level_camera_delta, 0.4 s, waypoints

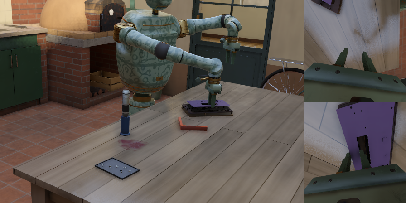R 352 629 1966, 0 100 0, -22 0 97, 27. L 494 450 2273, 0 100 -1, -39 0 92, 43. Base. Camera 692, 1 30 95, 100 -5 0

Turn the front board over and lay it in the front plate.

R500508499501500499492 L499500500 B500500500
